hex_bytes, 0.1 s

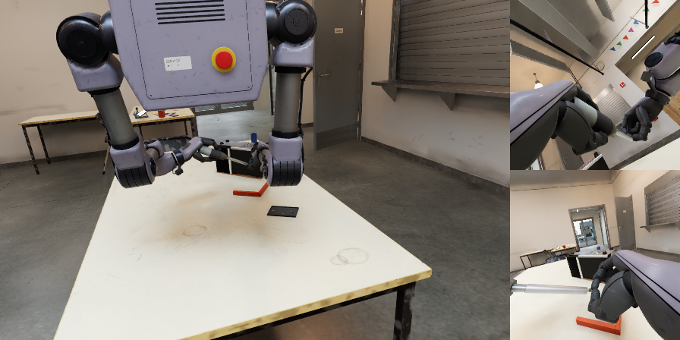R -55 432 1303, -68 59 43, 33 -28 90, 0, tips 16 40 108, 21 52 109, 5 44 65, -12 42 58, -28 39 53. L -181 348 1249, 78 43 45, -40 90 -15, 23, tips 16 -20 124, 22 -61 125, 5 -55 124, -12 -43 55, -28 -40 50. Base. Camera 591, -2 33 94, 100 7 0

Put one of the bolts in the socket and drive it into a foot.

80C7FA80A800800800FFF800800800800800800800800800800800800800800800800800800800800800EB2800800800800800800800800800800800800800800800800800800
